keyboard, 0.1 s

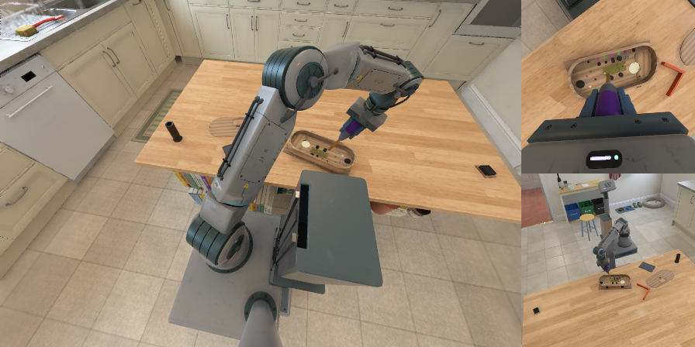R 332 480 485, -20 97 12, -76 -24 60, 34. Base. Head -80 58. Camera 666, 0 85 53, 100 0 0

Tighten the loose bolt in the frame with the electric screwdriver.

> a19 r5 w10 q1 l1 x10
